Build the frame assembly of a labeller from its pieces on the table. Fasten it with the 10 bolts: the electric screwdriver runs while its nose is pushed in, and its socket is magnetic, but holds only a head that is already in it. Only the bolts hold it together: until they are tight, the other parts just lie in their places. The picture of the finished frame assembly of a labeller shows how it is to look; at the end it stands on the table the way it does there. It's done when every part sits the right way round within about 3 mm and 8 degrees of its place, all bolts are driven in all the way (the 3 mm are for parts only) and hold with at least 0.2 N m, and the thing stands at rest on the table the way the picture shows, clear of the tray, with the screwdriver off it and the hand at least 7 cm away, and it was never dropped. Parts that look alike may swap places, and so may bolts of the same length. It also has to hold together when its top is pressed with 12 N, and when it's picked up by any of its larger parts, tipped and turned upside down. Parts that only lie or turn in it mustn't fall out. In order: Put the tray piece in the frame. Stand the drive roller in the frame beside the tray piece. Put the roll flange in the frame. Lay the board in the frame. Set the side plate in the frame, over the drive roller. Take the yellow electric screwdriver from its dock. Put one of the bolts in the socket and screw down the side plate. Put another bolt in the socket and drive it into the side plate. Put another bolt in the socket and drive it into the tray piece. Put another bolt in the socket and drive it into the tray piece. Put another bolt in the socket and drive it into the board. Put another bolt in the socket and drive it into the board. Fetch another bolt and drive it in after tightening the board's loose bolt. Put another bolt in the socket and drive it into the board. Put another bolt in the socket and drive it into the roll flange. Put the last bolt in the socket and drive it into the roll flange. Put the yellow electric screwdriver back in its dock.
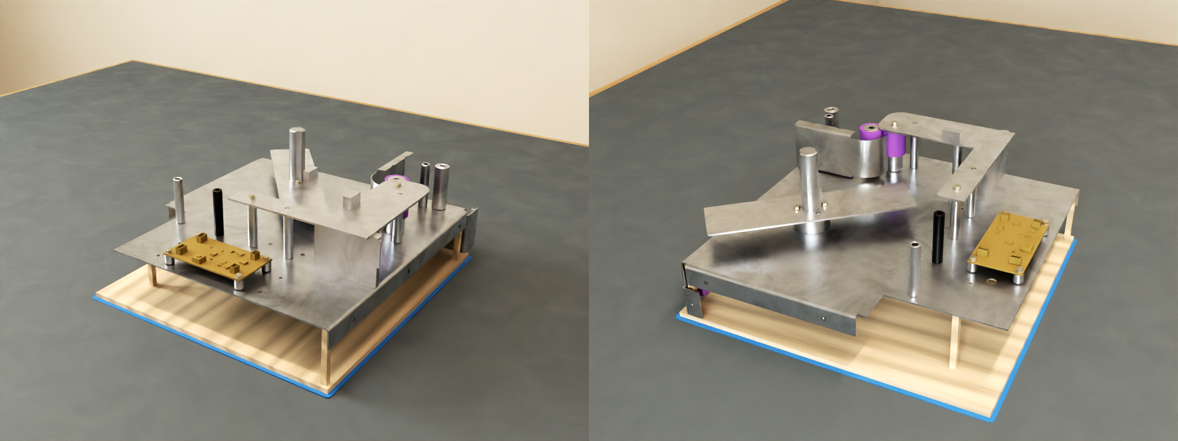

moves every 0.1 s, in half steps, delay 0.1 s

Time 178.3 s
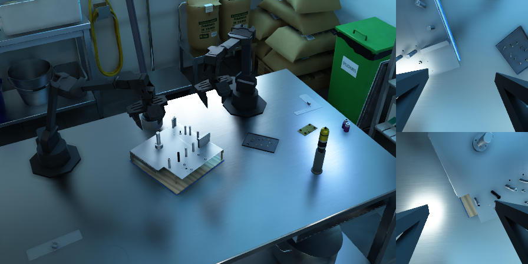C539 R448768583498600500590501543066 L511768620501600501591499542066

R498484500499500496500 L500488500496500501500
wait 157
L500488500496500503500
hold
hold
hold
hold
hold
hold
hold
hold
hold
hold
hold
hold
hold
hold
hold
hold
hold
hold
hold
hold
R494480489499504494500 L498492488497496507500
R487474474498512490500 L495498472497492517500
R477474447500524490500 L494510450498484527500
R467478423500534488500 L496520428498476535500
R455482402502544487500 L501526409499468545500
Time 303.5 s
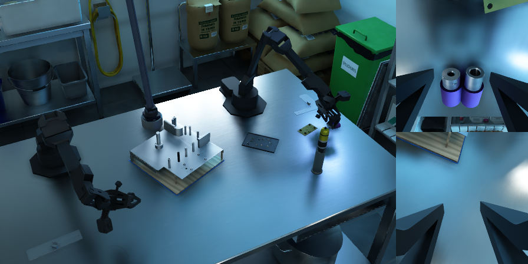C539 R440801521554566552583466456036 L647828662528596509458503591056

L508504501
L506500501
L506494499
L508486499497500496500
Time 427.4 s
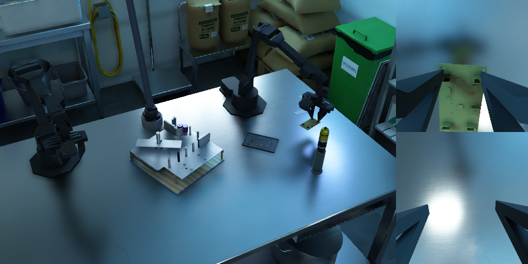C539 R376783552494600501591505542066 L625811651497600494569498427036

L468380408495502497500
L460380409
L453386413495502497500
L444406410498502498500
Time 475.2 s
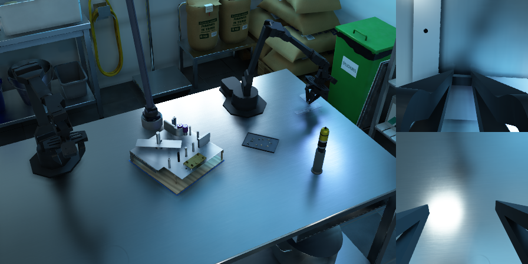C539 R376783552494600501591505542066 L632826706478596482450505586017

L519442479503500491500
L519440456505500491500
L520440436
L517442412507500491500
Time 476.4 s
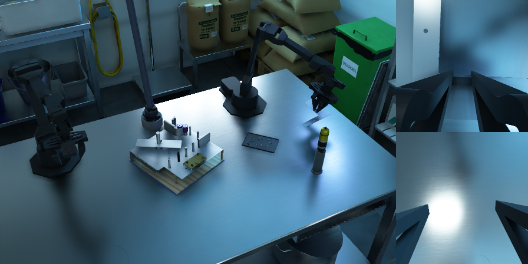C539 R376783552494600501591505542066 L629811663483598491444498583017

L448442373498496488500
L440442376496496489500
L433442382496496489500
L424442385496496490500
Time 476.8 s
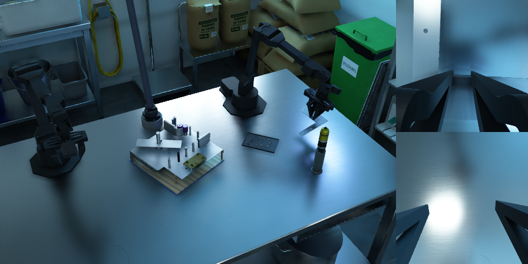C539 R376783552494600501591505542066 L619806643486599492441499581017

L416442390494496491500
L410442398
L404440403492496491500
L397440410491496493500
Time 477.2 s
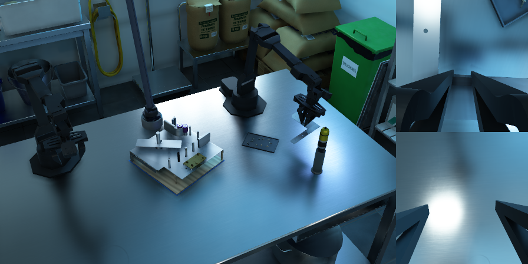C539 R376783552494600501591505542066 L604801627488599492439499579017

L392438415489496494500
L387438422489496496500
L382436429489496496500
L378438438489496498500
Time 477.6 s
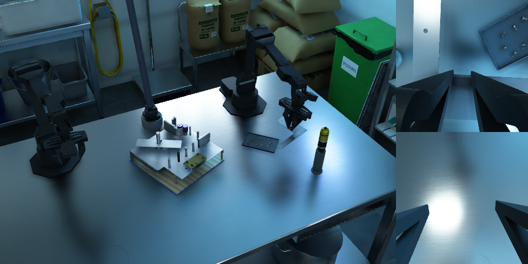C539 R376783552494600501591505542066 L586796615489599490435501576017

L375438444487498498500
L372438453488496500500
L371436459488496500500
L369438468488496502500
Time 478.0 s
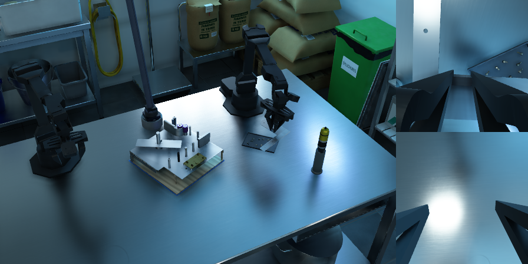C539 R376783552494600501591505542066 L566791608489599488433501574017

L365442472486496502500
L365452480487496504500
L364460487487496506500
L363482495489496506500
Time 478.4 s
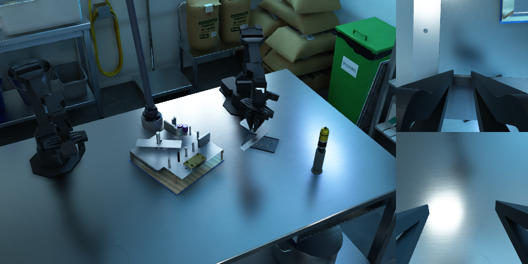C539 R376783552494600501591505542066 L544788605487598486431501572017

L360504501493494507500
L360518512497494507500
L361524520497496509500
L364524525497496509500
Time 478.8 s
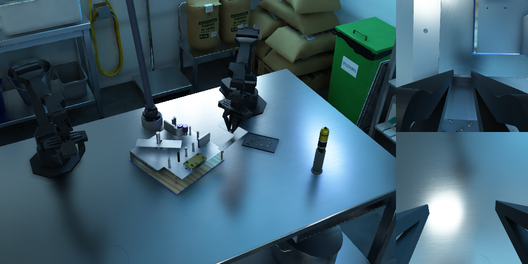C539 R376783552494600501591505542066 L522790606484597484428499569017

L365522531497496509500
L369518539498494511500
L376516543500496510500
L395512540499496508500
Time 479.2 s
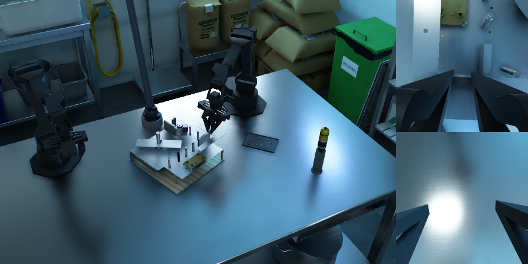C539 R376783552494600501591505542066 L501795612480597484425495566017

L419508534499496506500
L443502524
L466498514497500505500
L485490505
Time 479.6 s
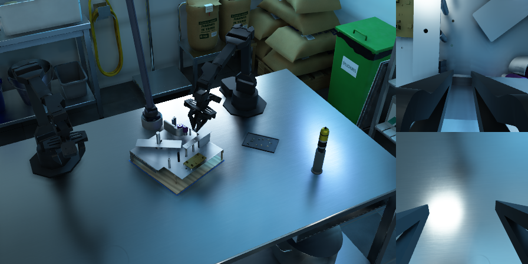C539 R376783552494600501591505542066 L490796617477596484425493565017

L495482497495500505500
L497478494
L499478494
hold
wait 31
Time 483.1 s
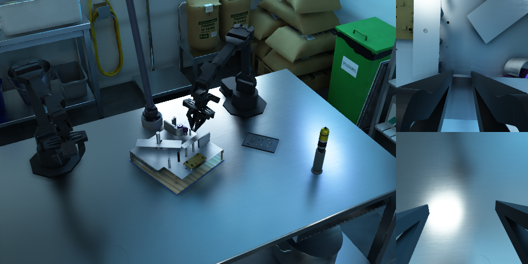C539 R376783552494600501591505542066 L489796617477596484425493565017

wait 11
L499482496
L499494496496500501500
L499502496498500500500
L500508498
L498510498
L498508498
L498506498498500500500
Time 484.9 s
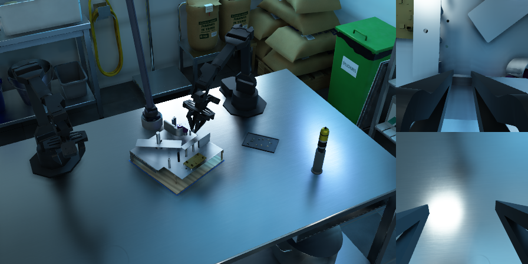C539 R376783552494600501591505542066 L489798617477596484425493565017

L498506500
L498504500500500500500
L498502500
hold
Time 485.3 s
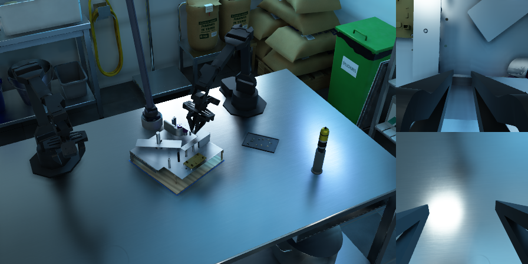C539 R376783552494600501591505542066 L489800617477596484424493565017

hold
L500498498
L500492498498500500500
L499488496
hold
hold
L499488496496500503500
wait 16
L499488496496500503514
L499484496496500503507
L499482496
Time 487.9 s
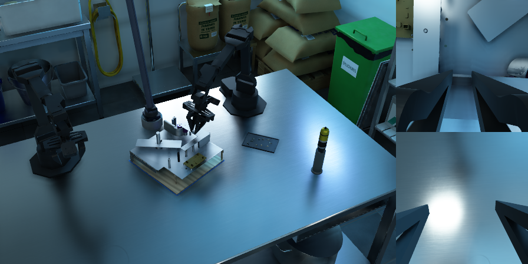C539 R376783552494600501591505542066 L489800617477596484425493565027

L499480496
hold
L499472494494500503500
L499460494492500503500
L499450494490500504500
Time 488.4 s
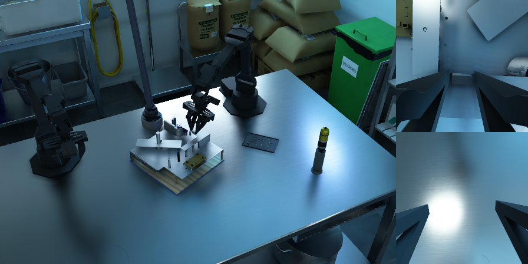C539 R376783552494600501591505542066 L490799618478596485425493565024

L499442494
L493432495491500506500
L487424496493502505540
L477424494495502505540
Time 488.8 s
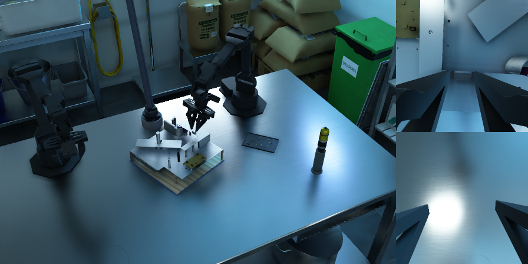C539 R376783552494600501591505542066 L489795617478596484425493565026

L464426490496502503540
L457428487498502502500
L455434485498502502500
L463444488
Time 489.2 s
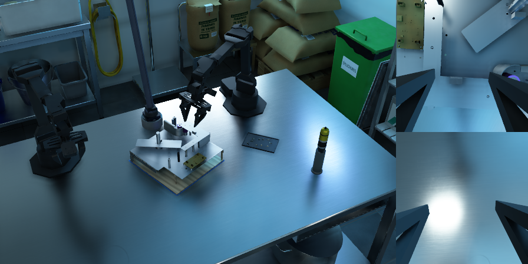C539 R376783552494600501591505542066 L484785616477596485425493566062

L474454490
L487466494
L495472497496500503500
hold
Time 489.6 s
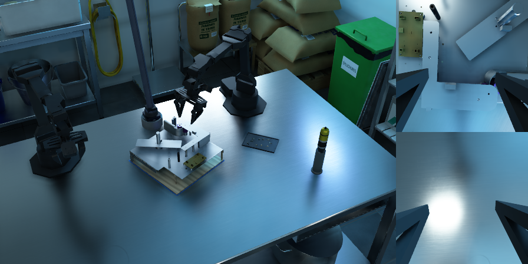C539 R376783552494600501591505542066 L481781616477596485426492566066

hold
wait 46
L502480498495500505500
L515478491495500507500
L532474484496498511500
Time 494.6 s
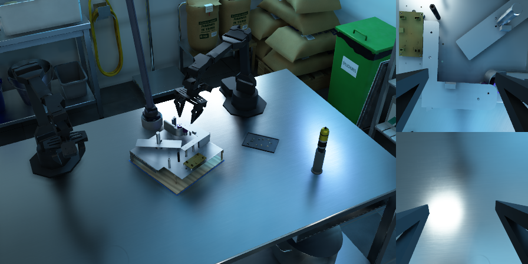C539 R376783552493600501591505542066 L482781615476596485426492567066

L554474473499496516500
L573472461498494523500
L592474454496492527500
L609472447495490529500
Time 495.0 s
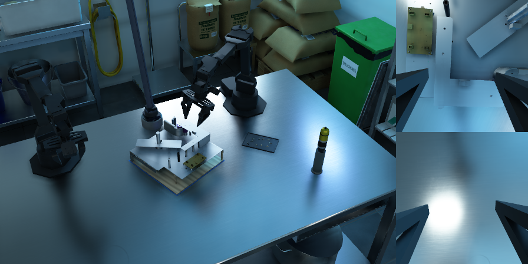C539 R376783552493600501591505542066 L491782610469594487426485566066

L620470445492486534500
L631468445486484535500
L635464449480482536500
L636460453477480532500
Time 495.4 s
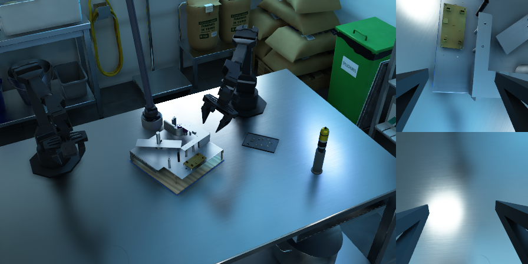C539 R376783552493600501591505542066 L512781601454587481425474561066

L639456458473478531500
L640452464471476529500
L645450469466474526500
L648450475463472522500
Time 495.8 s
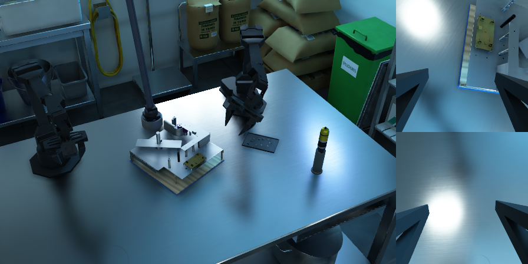C539 R376783552493600501591505542066 L534778595445576466423469556066

L649448483460472517500
L648446489460470513500
L648444499459468511500
L649444507459466507500
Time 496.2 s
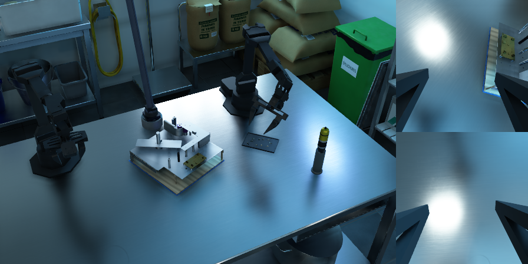C539 R376783552493600501591505542066 L559774592446563444418473550066

L651444517460466503500
L650444525460464501500
L647444532461464498500
L647446540462462494500
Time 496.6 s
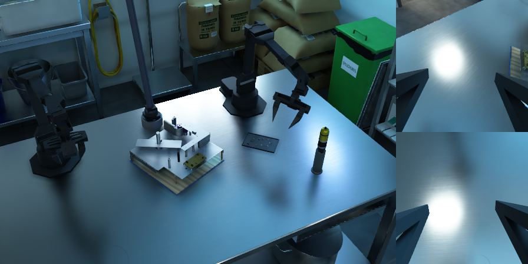C539 R376783552493600501591505542066 L583770595457549424410480538066

L644446547464462492500
L643446555465460488500
L636446562467462487500
L625450566469462485500
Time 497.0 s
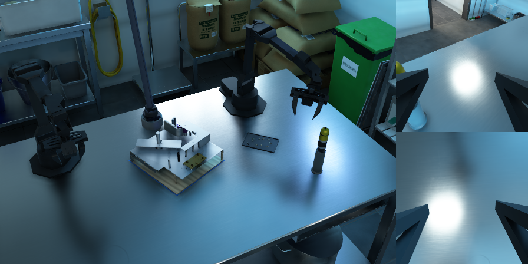C539 R376783552493600501591505542066 L607765602476537410403490522066

L601454560475468486500
L575458550480474487500
L548464534486482490500
L528468522
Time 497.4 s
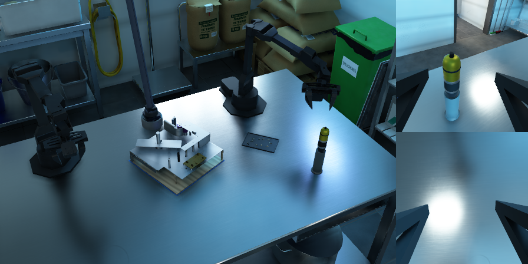C539 R376783552493600501591505542066 L621763611492529405400496507066

L512474510
L502480502495498497500
L498480498495500497500
hold
hold
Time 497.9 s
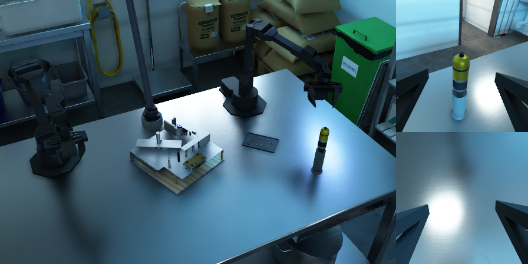C539 R376783552493600501591505542066 L623762612494528404400497506066

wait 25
L498482498
L501488492
L505494483
L507506468
L505516459498498498500
L501522449
L499524445498498498500
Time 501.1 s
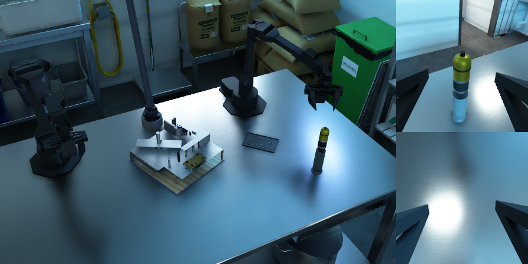C539 R376783552493600501591505542066 L623766608494528404400497505066

L499524447
L500518453
L502510465
L504500475
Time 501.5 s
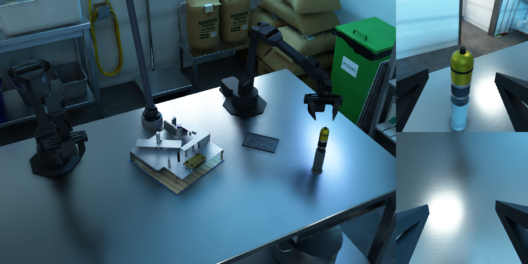C539 R376783552493600501591505542066 L623772600494529404400496505066

L504488487
L501480496
L500476500
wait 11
L501480492
L503486481
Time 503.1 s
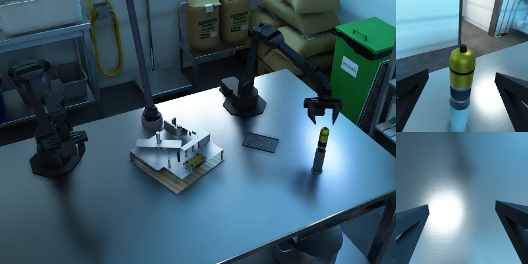C539 R376783552493600501591505542066 L623774599494529404400496505066

L503494467496498499500
L501500455
L500500449498500500500
L497498448
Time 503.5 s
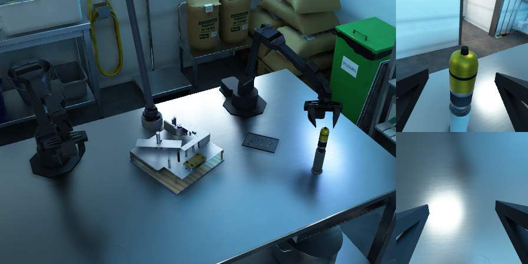C539 R376783552493600501591505542066 L622776593494529404400495504066

L499496456
L498494464
L502490475
L503484483
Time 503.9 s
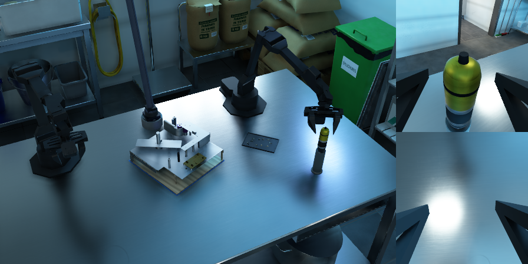C539 R376783552493600501591505542066 L621778588494530405400494505066

L503478491
L502474498495500495460
L500472500495500495460
L500472500495500495460
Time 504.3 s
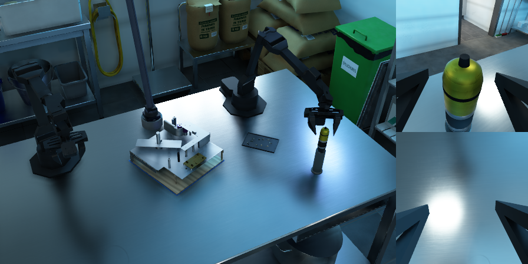C539 R376783552493600501591505542066 L622778587494530405400495505057

L500472500495500497460
L500472500495500497460
L500472500495500497461
hold
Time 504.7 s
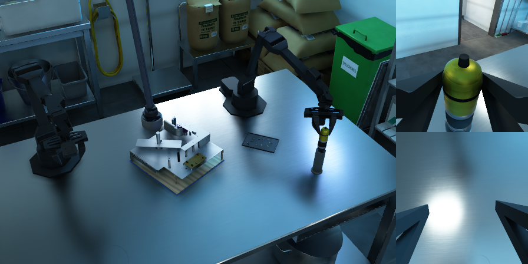C539 R376783552493600501591505542066 L621778587494530405400495505035

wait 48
R506492497497500496500 L500468500
R521494494497504492500 L498444500491500493500
R545496492498508486500 L496418499488500492500
R576498491500514478500 L496398501488502492500
R602496491501516469500 L494378501
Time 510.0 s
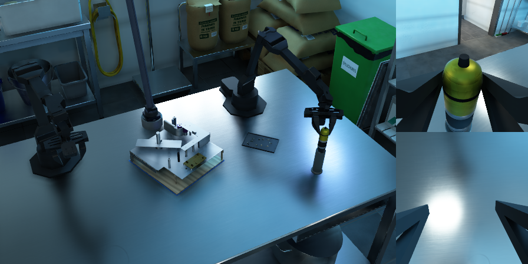C539 R379783552497600502592502539066 L621777587494530405400494505035

R625496495503522461500 L492366501
R644494498507526456500 L490364504488502488500
R657490502512532453500 L489360504
R663486507516534453500 L485356507
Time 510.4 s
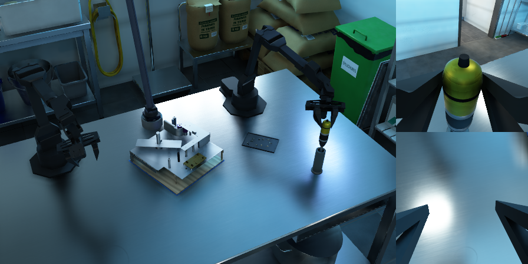C539 R397784552516599505595484526066 L621766587493529405400495506035

R664480513521536454500 L483356507490504490500
R663478519525538455500 L479356506490506491500
R664472523529540455500 L470360501490508491500
R663468525533542456500 L458366493490512491500
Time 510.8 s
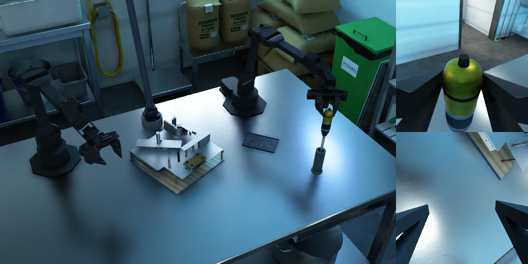C539 R422783554539591511592460502066 L620752587492529405400495507035

R663464527539544457500 L441384478493518493500
R659462530544544460500 L425404462493524495500
R658460532550546461500 L402416450495530495500
R656460534554548462500 L384432441495536497500
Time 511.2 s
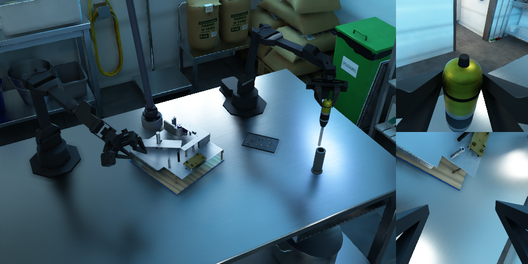C539 R446781559560578518578446469066 L613740583483528405401495516035

R652460537559548466500 L370442439497538494500
R648460538564548469500 L360454443495540495500
R642460539568550470500 L359472447495540497500
R636462538571550474500 L358490453494540499500
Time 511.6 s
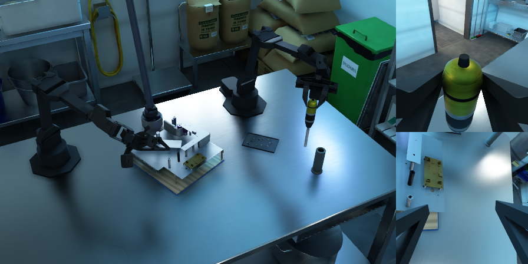C539 R469778565577560522556453432066 L593735574465530411407496536035

R624466536571548476500 L357512459494540499500
R611470532570544480500 L354526466494540501500
R590472525562538483500 L351536473494538501500
R570474519551530487500 L350542477496538503500
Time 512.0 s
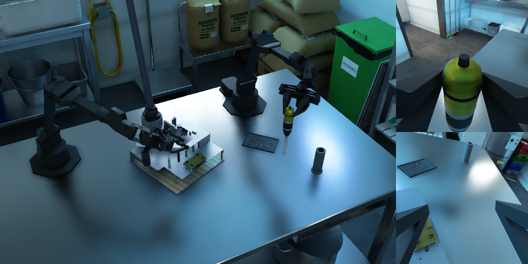C539 R488776570588543521531482407066 L572741567447530421417497555035

R547474512534520488500 L351538485496538503500
R530474507521512490500 L352536491494538503500
R514470502509506492500 L352534499494536503500
R504464499501502494500 L352534503494536503500
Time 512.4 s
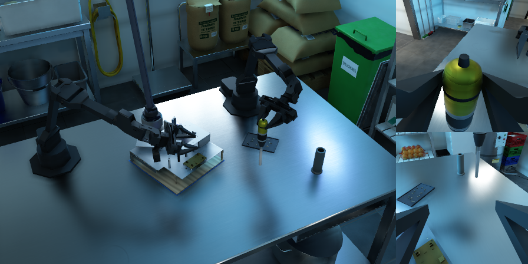C539 R495776573591537519520500402066 L548751564431530434430497571035

L351534509495534505500
L352532515495534505500
L361530520495532505500
L372526522495530505500
